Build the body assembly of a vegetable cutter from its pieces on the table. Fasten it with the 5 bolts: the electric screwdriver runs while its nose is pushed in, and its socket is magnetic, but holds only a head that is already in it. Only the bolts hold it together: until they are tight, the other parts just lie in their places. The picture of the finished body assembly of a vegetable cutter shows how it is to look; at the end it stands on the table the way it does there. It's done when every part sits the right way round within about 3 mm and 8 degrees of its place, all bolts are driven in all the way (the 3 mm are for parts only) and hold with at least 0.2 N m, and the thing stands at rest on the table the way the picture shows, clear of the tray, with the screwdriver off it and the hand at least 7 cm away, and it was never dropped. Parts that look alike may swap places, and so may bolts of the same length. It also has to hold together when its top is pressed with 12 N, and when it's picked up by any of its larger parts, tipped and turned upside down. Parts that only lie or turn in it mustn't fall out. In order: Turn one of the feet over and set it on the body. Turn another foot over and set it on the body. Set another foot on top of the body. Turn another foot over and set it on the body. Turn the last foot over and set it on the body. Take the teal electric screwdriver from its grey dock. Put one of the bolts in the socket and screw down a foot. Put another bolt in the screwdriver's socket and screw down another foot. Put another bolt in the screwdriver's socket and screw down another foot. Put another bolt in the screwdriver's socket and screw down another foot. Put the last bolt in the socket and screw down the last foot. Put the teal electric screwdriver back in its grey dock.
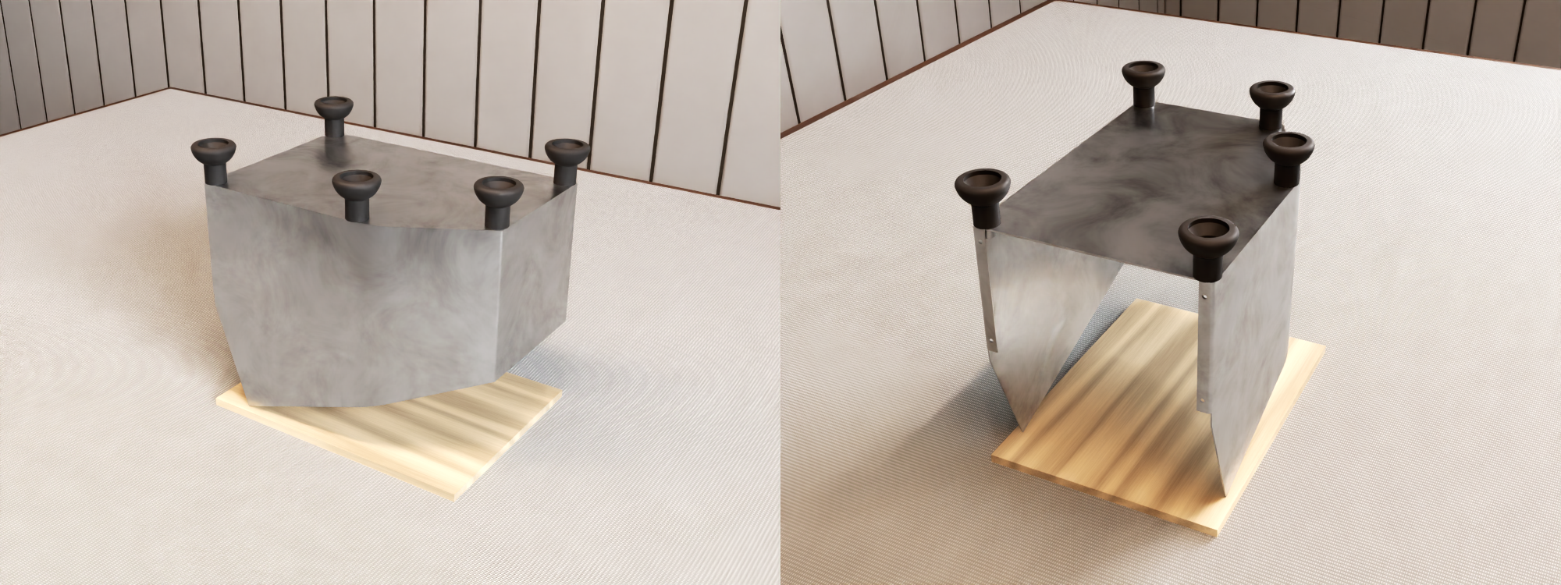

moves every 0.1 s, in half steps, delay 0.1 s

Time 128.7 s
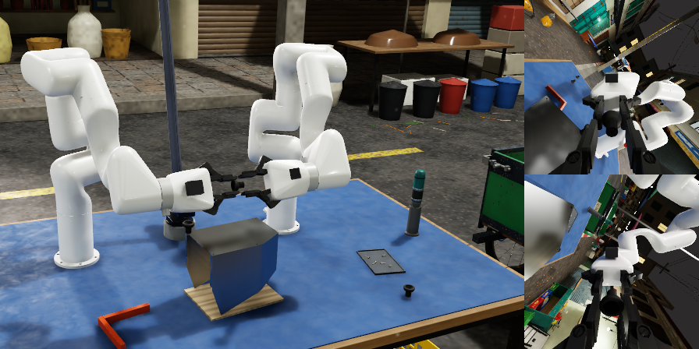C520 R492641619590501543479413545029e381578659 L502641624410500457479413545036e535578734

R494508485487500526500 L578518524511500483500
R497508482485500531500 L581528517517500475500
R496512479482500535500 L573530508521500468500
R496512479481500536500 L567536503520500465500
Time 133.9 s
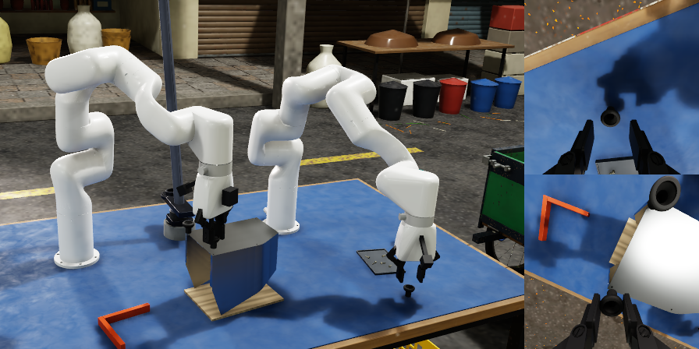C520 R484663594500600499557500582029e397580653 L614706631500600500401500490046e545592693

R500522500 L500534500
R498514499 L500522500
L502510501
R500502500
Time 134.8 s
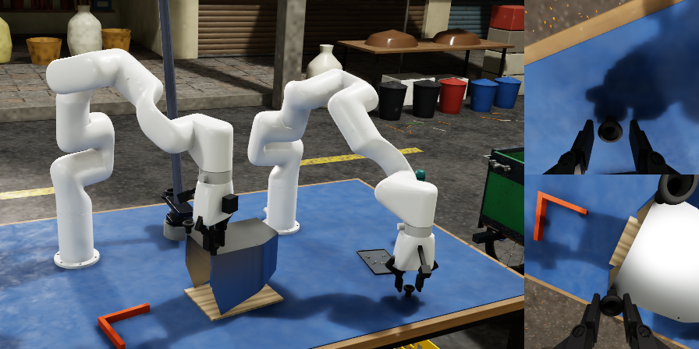C520 R484667594500600499557500582030e398581652 L614712632500600500401500490046e546595690

L500500500500500500461
R500498500
hold
hold
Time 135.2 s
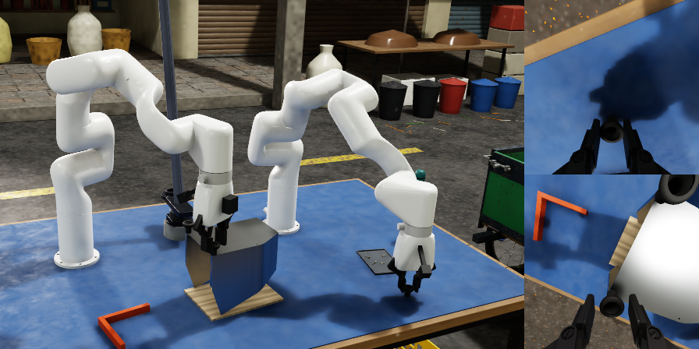C520 R484667594500600499557500582044e398581652 L614712632500600500401500490029e546595690

hold
hold
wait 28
R500492500 L500494500
R500480500 L498480499
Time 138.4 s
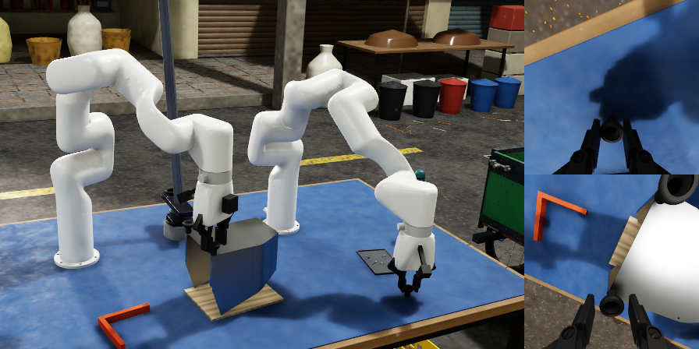C520 R484667594500600500557500582044e398581652 L614712632500600500401500490029e546595691

R488466493500496500490 L481466498500502500500
R464460481500492500500 L451456497
R436474464500486500500 L420450494500504500500
R415506455500482500500 L410444494501506498500
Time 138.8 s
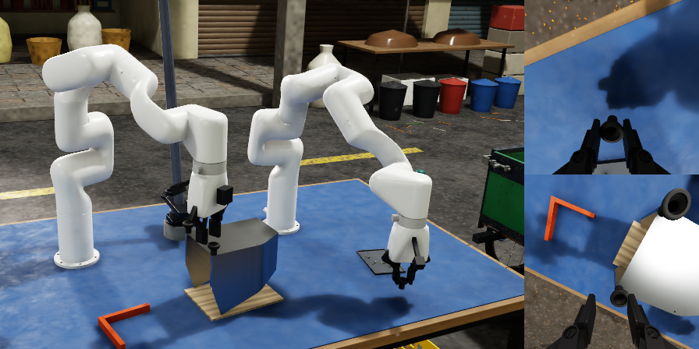C520 R479660591500600499554501584037e395580653 L607705631500600499400500491029e544591694

R402532449502478501500 L404442498503506500500
R399534444500478500500 L404442498502506501500
R403530448500478500500 L403442499
R399536447500478500500 L397442497502506501500
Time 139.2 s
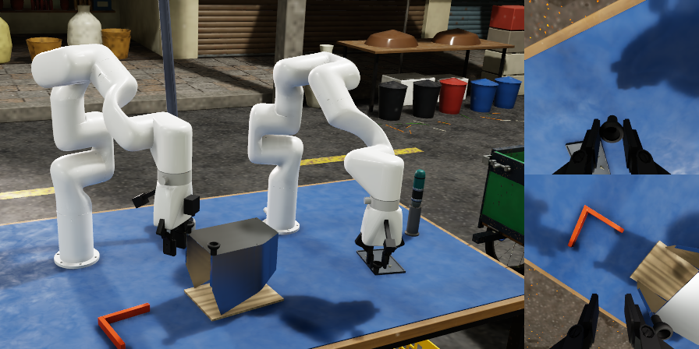C520 R460666580500600499539501592034e389579656 L588693631500600500400500495029e537584707

R401534448500478500500 L399442495502506501500
R401532451500478500500 L403442493500506500500
R401530451500478500500 L403440493500506500500
R401532451500480500500 L399440495502506501500
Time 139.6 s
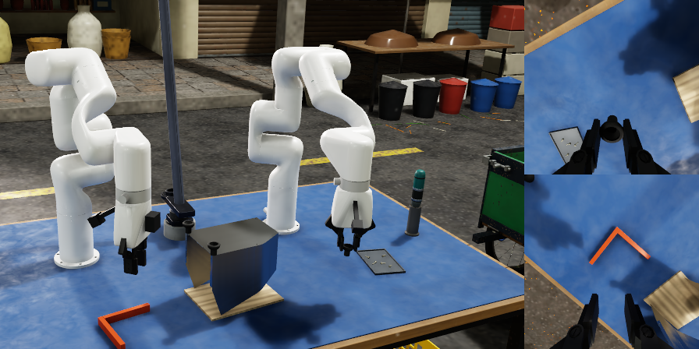C520 R439673570500600500524500597034e386578656 L567681629500600499400500499029e535579722

R404532453500478500500 L402440498502504501500
R401532454500478500500 L403440496500506500500
R398532451499478502500 L400440497500506500500
R401532451499478502500 L400440499502506501500
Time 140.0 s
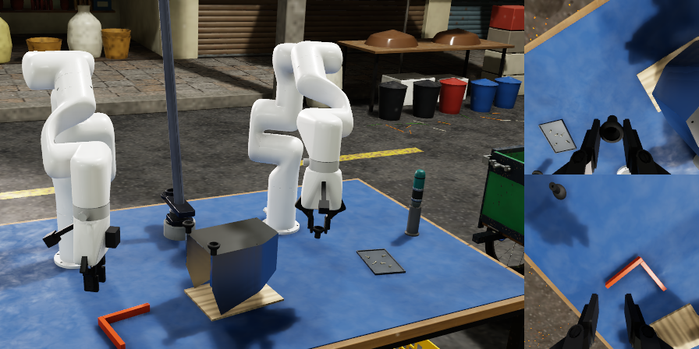C520 R416680559500600500507500600034e385579652 L544667629500600499400500503029e534578732

R404530451498478499500 L402442501502506501500
R398532448498478499500 L399440498502506501500
R399532447500478500500 L417464498
R406530445499478502500e516516449 L447504496502502501500
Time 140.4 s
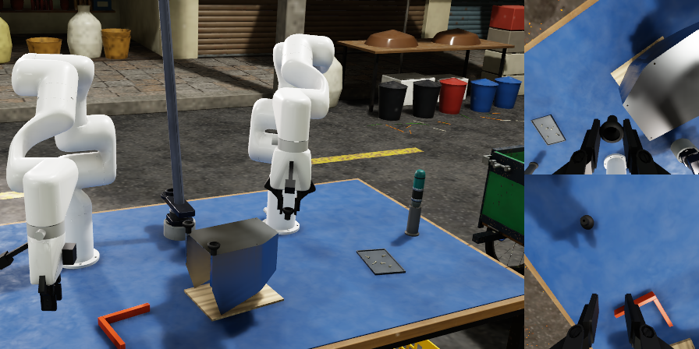C520 R398686550500600500493500600034e385580647 L527656629500600500400500507029e533578735

R400530443499478502500 L476532498502502501500
R405530449500478500500 L490530500
R415538455500482500500 L497516500
R439552471500488500500
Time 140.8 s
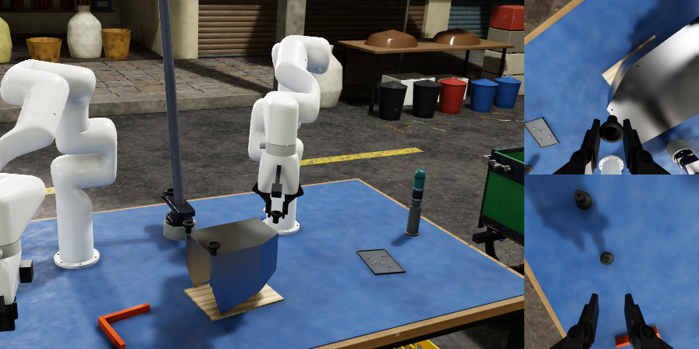C520 R378692539500600501478499597034e388584635 L521660628500600500400500508029e532578733

R470556483497492500500
R489544494497496500500
R498524499
R503512503
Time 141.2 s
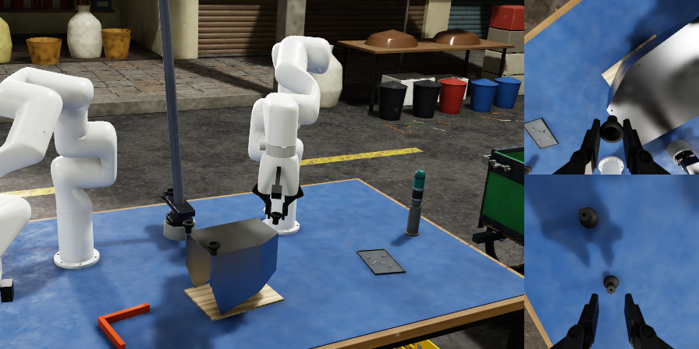C520 R371701536500600500473500596034e388588627 L522661629499600500400499508029e532578733

hold
hold
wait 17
R500502500
R503510500 L500508500
